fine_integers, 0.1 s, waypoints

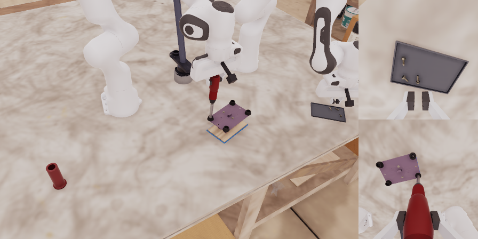R 386 -85 1034, 0 -1 -100, 0 -100 1, 37. L 554 480 821, 0 0 -100, -49 -87 0, 11. Camera 1107 -635 1705, -63 34 -70, 48 88 0
38553,-8537,103390,31344,9,2,3714,55367,47981,82139,30368,-7888,-7,1113

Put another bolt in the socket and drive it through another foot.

38621,-8516,104728,31461,-146,173,2717,55365,47979,82138,30326,-7991,60,1113
